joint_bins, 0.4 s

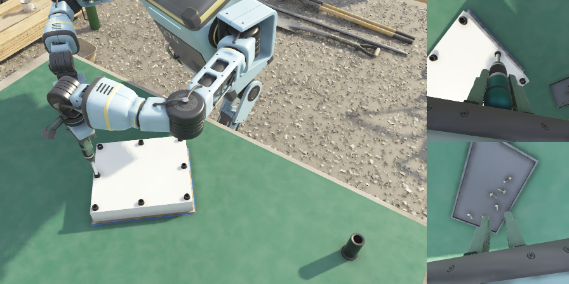R joints 92 48 -91 109 70 -81 163, 445 -236 803, -1 -3 -100, 98 -18 0, 23. L joints 110 26 -84 83 87 -93 57, 562 131 967, 1 -1 -100, 0 -100 1, 31. Torso joints 435. Base. Camera 745 915 1819, -43 -49 -76, -76 65 0

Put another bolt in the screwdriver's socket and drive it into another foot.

128 128 128 128 128 128 128 54 128 128 128 129 128 128 129 0 128 128 128 128
